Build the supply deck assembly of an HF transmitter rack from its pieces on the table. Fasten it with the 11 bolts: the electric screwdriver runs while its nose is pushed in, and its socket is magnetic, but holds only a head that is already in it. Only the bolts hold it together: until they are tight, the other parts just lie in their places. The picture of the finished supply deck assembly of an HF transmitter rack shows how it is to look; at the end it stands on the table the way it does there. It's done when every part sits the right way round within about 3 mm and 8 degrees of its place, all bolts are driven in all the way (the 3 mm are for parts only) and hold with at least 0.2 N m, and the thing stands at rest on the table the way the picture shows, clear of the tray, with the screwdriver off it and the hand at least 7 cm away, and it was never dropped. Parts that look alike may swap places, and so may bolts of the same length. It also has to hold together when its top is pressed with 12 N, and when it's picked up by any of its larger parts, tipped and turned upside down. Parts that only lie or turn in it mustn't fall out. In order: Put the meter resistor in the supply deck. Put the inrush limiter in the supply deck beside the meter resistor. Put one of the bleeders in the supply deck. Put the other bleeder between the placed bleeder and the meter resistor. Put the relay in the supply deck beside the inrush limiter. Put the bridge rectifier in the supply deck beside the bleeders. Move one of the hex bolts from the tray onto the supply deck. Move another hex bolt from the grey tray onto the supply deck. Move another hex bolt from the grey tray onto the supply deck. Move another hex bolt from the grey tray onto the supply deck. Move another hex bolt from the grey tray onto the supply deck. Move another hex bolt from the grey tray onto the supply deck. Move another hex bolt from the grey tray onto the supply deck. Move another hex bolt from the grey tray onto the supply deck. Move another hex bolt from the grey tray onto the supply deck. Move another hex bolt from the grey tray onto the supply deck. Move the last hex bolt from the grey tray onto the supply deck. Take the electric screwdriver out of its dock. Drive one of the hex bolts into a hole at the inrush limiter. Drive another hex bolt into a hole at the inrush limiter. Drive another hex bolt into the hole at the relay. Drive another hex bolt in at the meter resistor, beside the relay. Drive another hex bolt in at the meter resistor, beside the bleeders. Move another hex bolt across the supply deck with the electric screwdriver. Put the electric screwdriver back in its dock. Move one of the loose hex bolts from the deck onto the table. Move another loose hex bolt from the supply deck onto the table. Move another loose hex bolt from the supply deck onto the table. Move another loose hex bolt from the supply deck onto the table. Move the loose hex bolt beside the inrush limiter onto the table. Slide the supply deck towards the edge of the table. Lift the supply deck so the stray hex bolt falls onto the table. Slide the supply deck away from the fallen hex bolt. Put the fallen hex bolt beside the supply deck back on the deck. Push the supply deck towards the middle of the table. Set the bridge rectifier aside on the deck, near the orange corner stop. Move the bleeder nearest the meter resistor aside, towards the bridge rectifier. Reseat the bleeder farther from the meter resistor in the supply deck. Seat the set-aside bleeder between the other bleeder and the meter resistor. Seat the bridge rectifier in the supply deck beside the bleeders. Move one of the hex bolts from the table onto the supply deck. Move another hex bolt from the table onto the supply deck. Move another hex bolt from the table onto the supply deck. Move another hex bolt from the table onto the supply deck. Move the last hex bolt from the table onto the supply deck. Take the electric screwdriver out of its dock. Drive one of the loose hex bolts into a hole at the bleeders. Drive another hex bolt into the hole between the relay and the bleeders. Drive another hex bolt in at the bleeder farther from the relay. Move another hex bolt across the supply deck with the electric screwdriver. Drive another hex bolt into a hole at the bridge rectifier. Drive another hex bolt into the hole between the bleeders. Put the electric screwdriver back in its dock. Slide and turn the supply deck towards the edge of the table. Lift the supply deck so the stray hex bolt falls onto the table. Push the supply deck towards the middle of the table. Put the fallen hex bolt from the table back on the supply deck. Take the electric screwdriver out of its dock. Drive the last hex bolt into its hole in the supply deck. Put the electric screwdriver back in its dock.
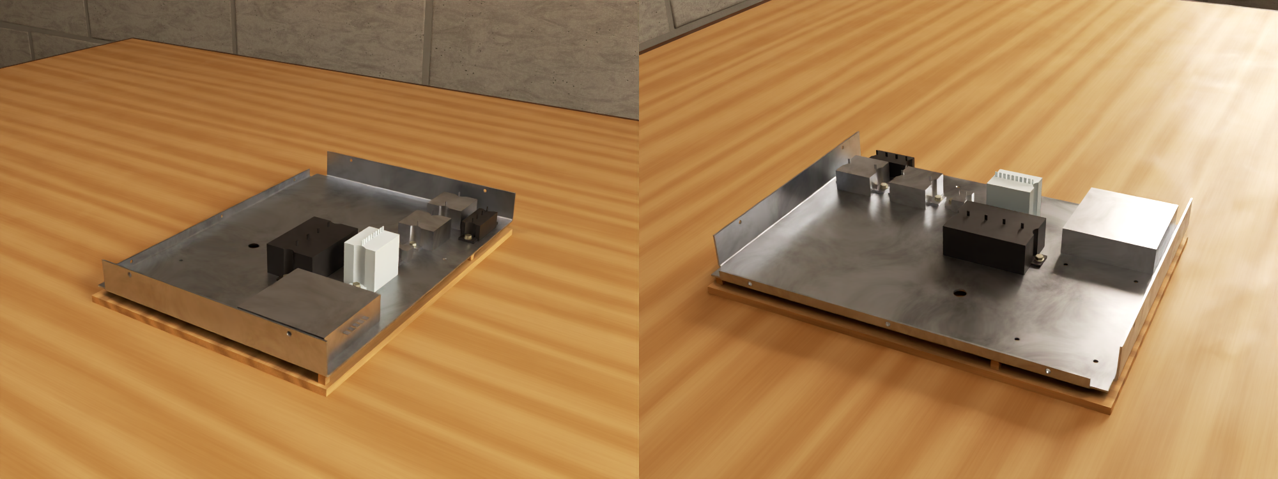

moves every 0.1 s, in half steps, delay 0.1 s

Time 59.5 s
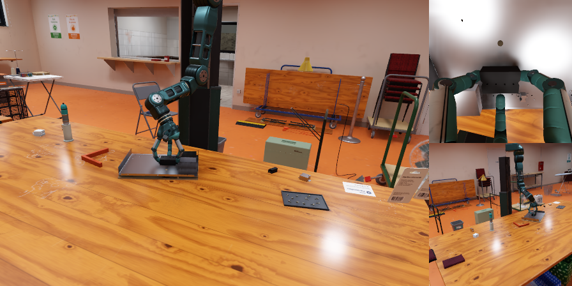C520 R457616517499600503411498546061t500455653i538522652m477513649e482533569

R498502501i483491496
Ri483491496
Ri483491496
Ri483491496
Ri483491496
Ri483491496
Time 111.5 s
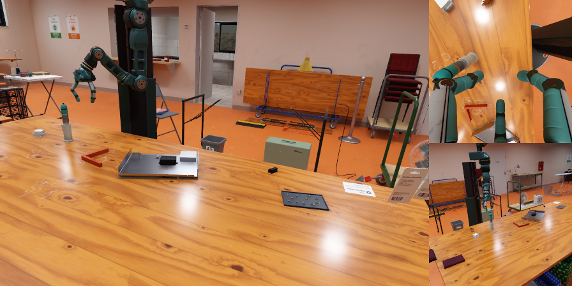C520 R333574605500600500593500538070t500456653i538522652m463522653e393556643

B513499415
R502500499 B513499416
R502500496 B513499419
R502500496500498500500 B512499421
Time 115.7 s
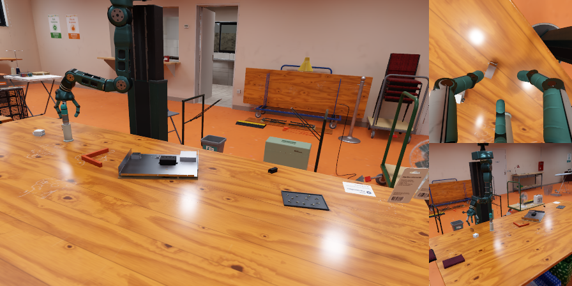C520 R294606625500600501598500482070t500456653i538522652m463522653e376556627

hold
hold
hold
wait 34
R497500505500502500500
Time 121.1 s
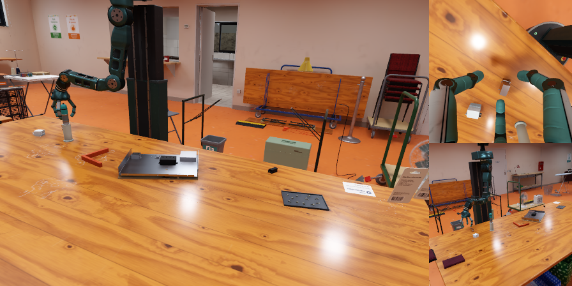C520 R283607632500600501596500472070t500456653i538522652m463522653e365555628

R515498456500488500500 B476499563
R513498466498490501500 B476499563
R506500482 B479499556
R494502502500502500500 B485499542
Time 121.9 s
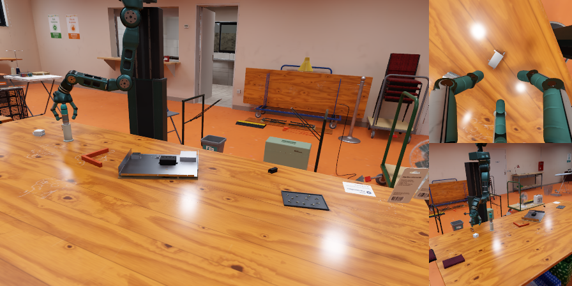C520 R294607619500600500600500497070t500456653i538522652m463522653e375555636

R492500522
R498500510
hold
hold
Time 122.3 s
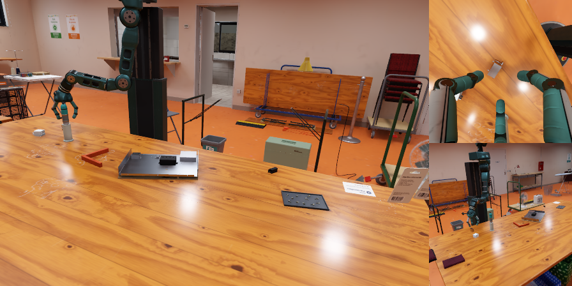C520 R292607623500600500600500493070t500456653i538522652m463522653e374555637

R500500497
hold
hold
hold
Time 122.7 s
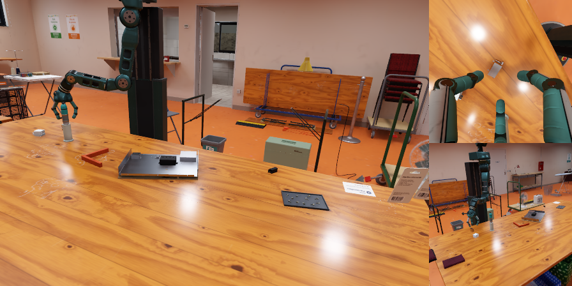C520 R292607623500600500600500493070t500456653i538522652m463522653e374555637

hold
R499500506
R497500513500502500500
R497498513500504500500
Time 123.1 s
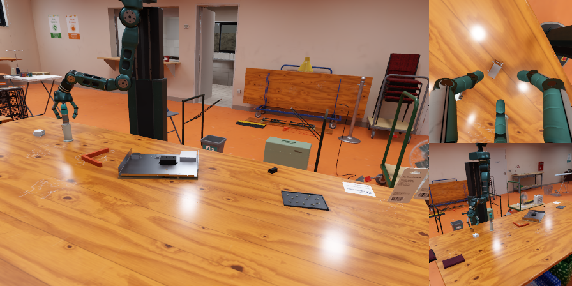C520 R292607624500600500600500493070t500456653i538522652m463522653e374555637

hold
hold
R500500500
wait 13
R500504500
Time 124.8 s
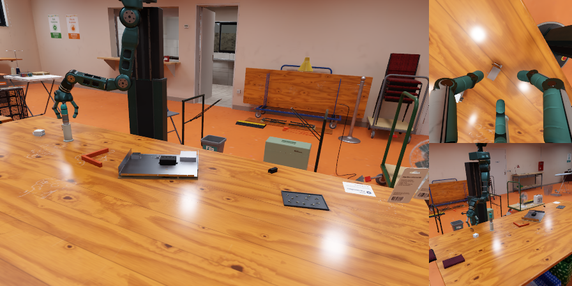C520 R292607625500600500600500492070t500456653i538522652m463522653e374555637

R500514500
R500526500
R502538499
R502540499
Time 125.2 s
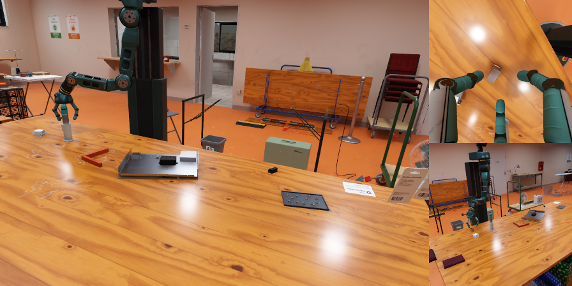C520 R292610625500600500600500491070t500456653i538522652m463522653e374555637

R502530499
R500516500
R500508500
hold
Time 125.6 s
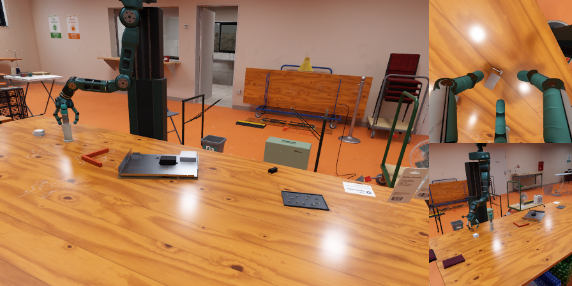C520 R292616625500600500600500492070t500456653i538522652m463522653e374555637

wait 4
R503498500
R508498501
R514498501
R516496500
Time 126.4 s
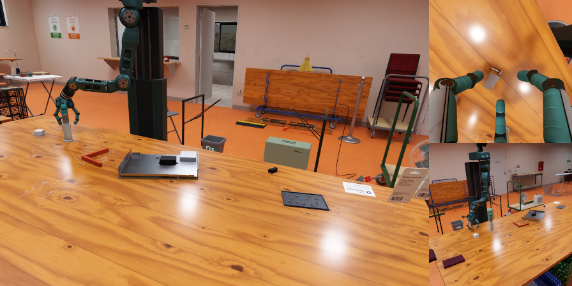C520 R293616625500600500600500492070t500456653i538522652m463522653e375555637

R514494498
R514496498
R514496498
R516498497
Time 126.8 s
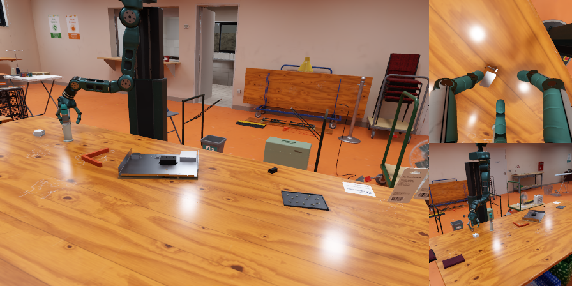C520 R296615625500600500600500492070t500456653i538522652m463522653e378555638

R516498497
R513498497
R509496498
R503488500
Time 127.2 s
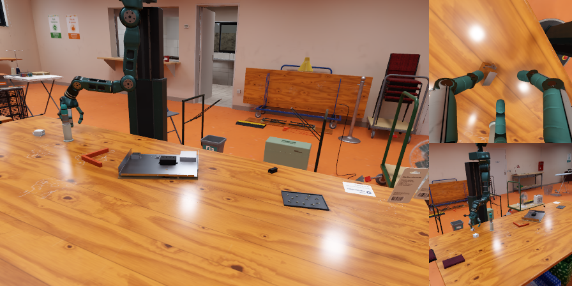C520 R299615624500600500600500492070t500456653i538522652m463522653e381556638

R498484501
R493484501
R486484502
R480478504
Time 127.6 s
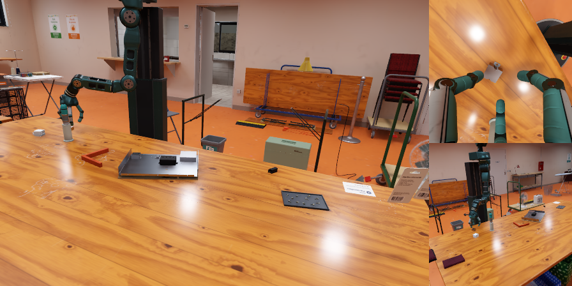C520 R299612624500600500600500492070t500456653i538522652m463522653e381556638

R478474505
R484478503
R490486500
R496494501
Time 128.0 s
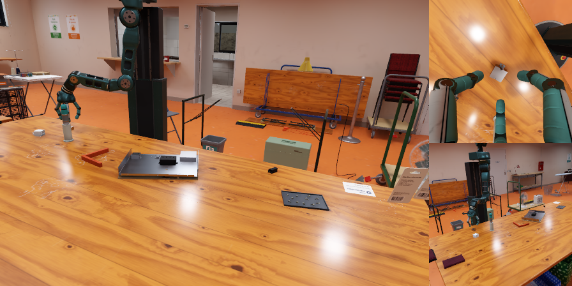C520 R295607625500600500600500491070t500456653i538522652m463522653e377555638

hold
hold
hold
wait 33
R500500500500502500500
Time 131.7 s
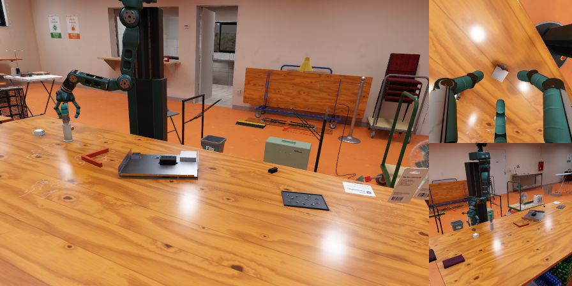C520 R294607625500600500600500492070t500456653i538522652m463522653e376555637

R499504498500508500500
R500510497500518500500t500504500i497498500m503498500
R500520497500534500500t500505500i496497500m504497500
R500526497500546500500t500505500
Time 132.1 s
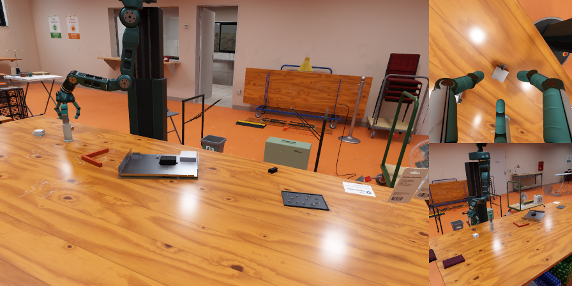C520 R294608625500600500598500482067t500458653i537521653m464521653e376555637

R497528497500552500500t500501500i499499500m501500500
R497526497502550499500t500505499i495497499m505497499
R497520497502538499500t500509498i490494497m510494497
R497512497501524502500t500512497i485491496m515491496
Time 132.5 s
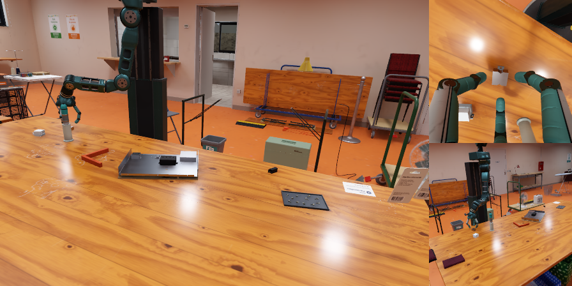C520 R294614624500600500586500449056t500464652i532518652m469518652e373555635

R499506498t500498501i502501501m498501501
R500502500500504500500
hold
hold
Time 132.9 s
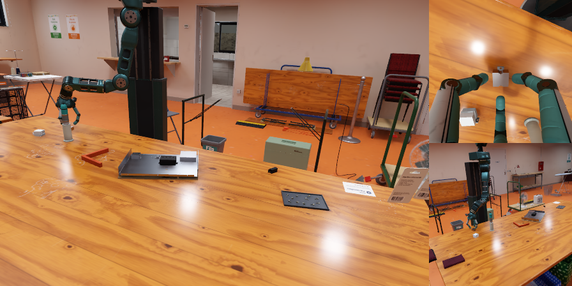C520 R294615624500600501582501442052t500465652i530517652m471517652e371554634

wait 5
R500502500
R502508499500502500500
R502514499500504500500
R500518500500504500500
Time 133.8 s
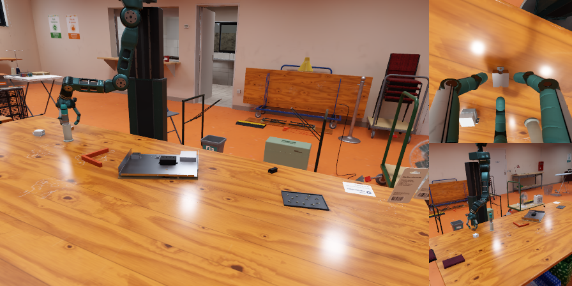C520 R294616624500600501581500442056t500464653i531518652m469518652e371554634

R498520501500504500500
R498518501500504500500
R500514500500504500500
R501510502t500501500
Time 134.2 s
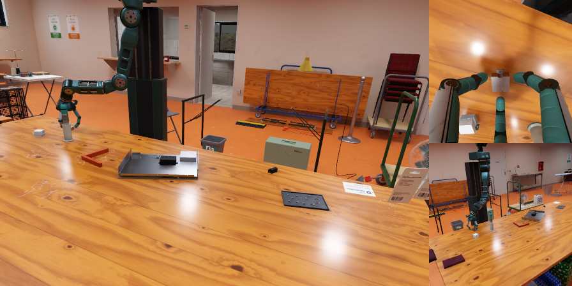C520 R294620624500600501580500439056t500464653i531518652m469518652e370554634

R500506500i499500500m501500500
R500504500500498500500t500505499i495497499m505497499
Rt500508498i490494497m510494497
R500500500500498500500t500512496i486492495m514492495
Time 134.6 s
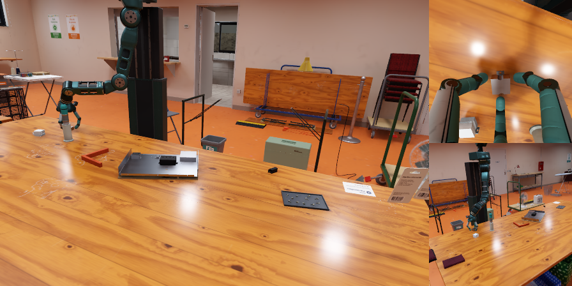C520 R294621624500600501579500439053t500466652i530517652m470517652e370554634

R503500500500498500500t500508498i490494497m510494497
R502500499500496500500t500508498i491495497m508495497
Rm504498499
R500500500500498500500t500510497i490494497m505497499
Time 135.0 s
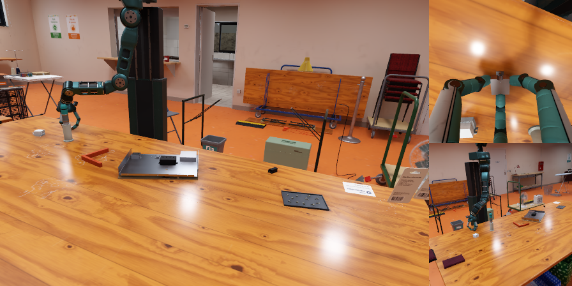C520 R294621624500600501581500441033t500472651i522513650m482510649e370554634

R500500500500498500500
R500500500500496500500
Rt500509497i490494496
hold
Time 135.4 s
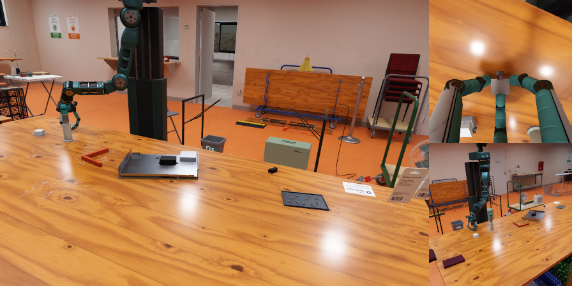C520 R294621624500600501582500442032t500473651i522513651m482510649e370554634

hold
Ri490493496
Ri490493496
Ri490493496
Ri490493496
Ri490493496
Ri491493496
Ri491493496
R500500500i491493496
R502498499i491493496
R502492499i491493496
R500482500i491492496
R500470500i491492496m505497498
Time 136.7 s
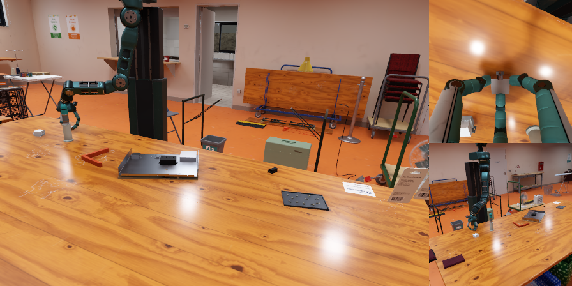C520 R294621624500600501582500443032t500473651i522513651m482510649e371554634

R498460501i491492496
R504452499500498500500i491492496
R515450493500494500500i491492496
R534458485500488500500i491492496
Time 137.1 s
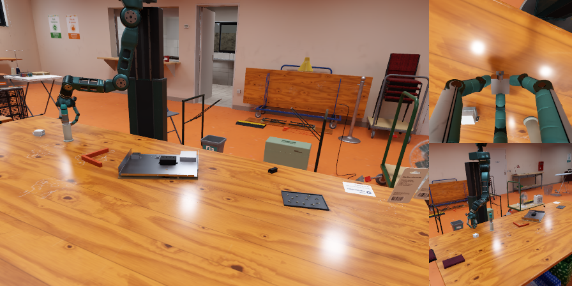C520 R294613624500600501582501443032t500473651i522513651m483510649e372554634

R553464477500480500500i491492496
R573476466500474500500i491492496
R588488456500468500500i491492496
R594496450499464498500i491491496
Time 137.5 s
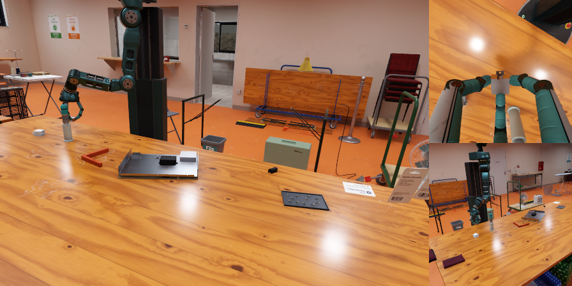C520 R304605619499600501589501454032t500473651i522513651m483510649e381556637

R591494450499464498500i491491496
R590492449499466498500i491491495
R590492443499468498500i491491495
R591494437499468498500i492491495
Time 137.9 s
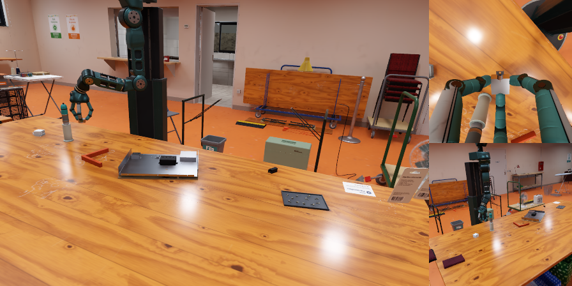C520 R324603608499600501598501478032t500473651i522513651m483510649e393556644

R590498436499468498500i492491496
R587502436500468497500i492491496
R584502432499468496500i492491496
R585504430497468497500i492491496
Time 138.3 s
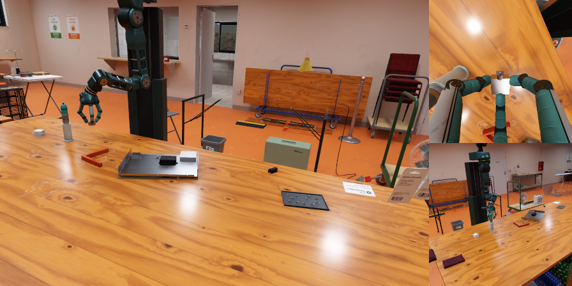C520 R343603595499600501600501502032t500473651i522513651m483510649e395555651

R586506431499468498500i492491496
R589506431499468498500i492491496m504497498
R590504430497468497500i492491496m504497498
R592502429497468497500i492491496m504497498
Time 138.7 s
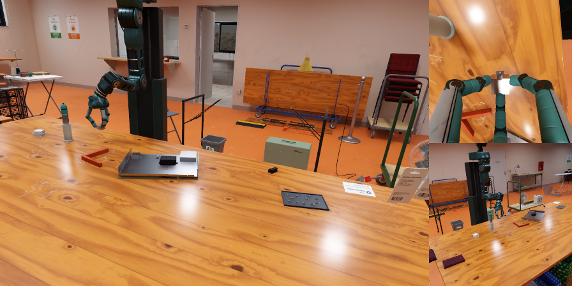C520 R361603581499600501597501525032t500473651i522513651m483510649e390555650

R587498430499468498500i492491496m504497498
R587500430499468498500i492490496m504497498
R590504430500470497500i492490496m504497498
R592504432500470497500i492490496m504497498
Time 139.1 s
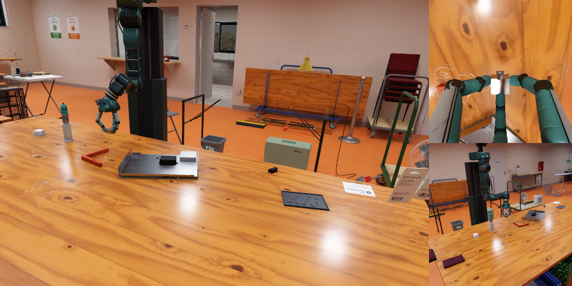C520 R379604567499600500588501547032t500473651i522513651m483510649e388556640

R592500432499472498500i492490496m504497498
R590500433500472500500i492490495m504497498
R587500433500472500500i492490495m504497498
R586500434500472500500i492490495m504497498
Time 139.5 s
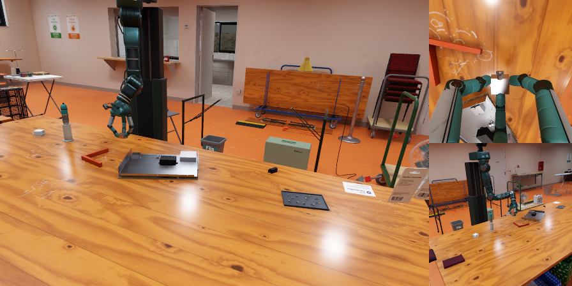C520 R398604552499600500576501564032t500473651i522513651m483510649e392555626

R587500436499472498500i492490496m504497498
R587500436499472498500i492490496m504497498
R585500437500474500500i492490496m504497498
R578500440500476500500i492490496m503497498
